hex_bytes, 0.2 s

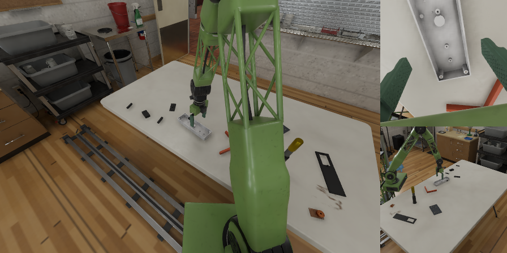R 51 648 640, -1 100 1, 69 0 72, 101. Base. Head 2 48. Camera 747, 0 74 67, 100 0 0

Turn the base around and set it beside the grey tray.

8557F989E80080080007C800800800800800
